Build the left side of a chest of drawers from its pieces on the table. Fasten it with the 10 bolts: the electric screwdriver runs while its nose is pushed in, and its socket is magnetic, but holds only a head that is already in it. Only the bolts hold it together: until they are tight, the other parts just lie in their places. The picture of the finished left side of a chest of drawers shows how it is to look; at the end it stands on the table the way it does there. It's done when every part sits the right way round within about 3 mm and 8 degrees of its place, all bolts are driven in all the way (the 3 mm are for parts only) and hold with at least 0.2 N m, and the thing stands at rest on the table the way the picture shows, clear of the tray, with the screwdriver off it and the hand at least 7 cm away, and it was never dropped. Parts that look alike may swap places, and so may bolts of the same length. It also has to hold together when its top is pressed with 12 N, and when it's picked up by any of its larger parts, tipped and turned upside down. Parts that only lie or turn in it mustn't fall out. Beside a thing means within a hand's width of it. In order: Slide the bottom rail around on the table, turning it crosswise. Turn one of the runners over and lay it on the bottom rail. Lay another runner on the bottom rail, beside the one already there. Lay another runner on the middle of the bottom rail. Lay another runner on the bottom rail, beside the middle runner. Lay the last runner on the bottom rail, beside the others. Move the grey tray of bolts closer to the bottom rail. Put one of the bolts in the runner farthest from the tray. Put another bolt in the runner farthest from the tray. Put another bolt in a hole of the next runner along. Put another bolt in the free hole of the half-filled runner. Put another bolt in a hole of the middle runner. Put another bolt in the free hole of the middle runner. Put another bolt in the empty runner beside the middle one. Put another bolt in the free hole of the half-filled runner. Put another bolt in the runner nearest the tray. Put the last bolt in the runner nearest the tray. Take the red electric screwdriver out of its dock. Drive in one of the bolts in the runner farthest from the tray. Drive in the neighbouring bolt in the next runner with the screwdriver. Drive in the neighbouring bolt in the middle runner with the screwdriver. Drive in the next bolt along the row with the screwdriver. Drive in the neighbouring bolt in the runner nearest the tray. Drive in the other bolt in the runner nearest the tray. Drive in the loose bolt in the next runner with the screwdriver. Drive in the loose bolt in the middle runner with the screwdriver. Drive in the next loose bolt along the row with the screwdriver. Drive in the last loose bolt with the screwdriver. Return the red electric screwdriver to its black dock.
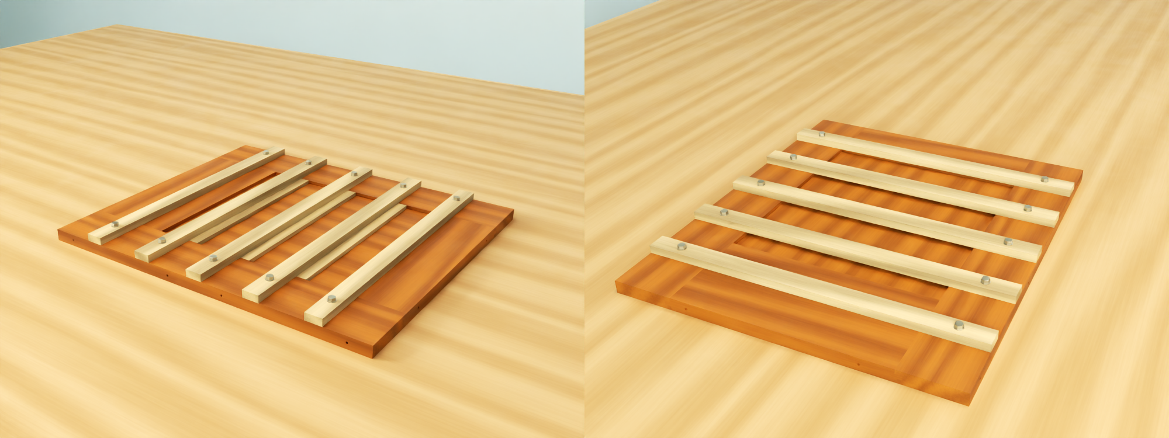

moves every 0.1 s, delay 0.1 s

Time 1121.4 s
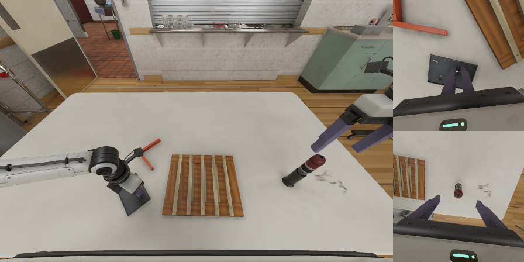C547 R601585307499600502600501499114e633542243 L435650297501600500588499453016e372557266 E500548

hold
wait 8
L500501500500500500505
hold
L500500500
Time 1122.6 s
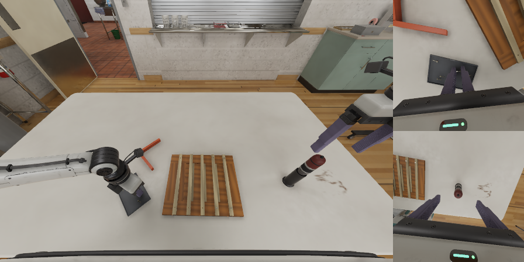C547 R601585307499600502600501499114e633542243 L435650297501600500588499453016e372557266 E500548

hold
hold
hold
hold
L500497500
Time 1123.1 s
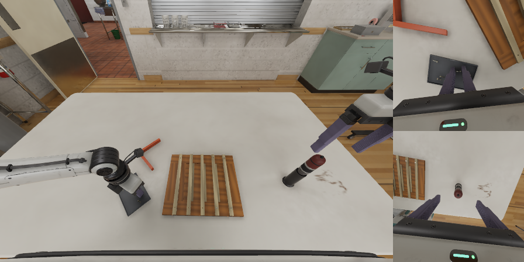C547 R601585307499600502600501499114e633542243 L435650297501600500588499453021e372557266 E500548

L500493500500500500492
L500488500498503501500
L499486500496507502500
L499489500494513504500
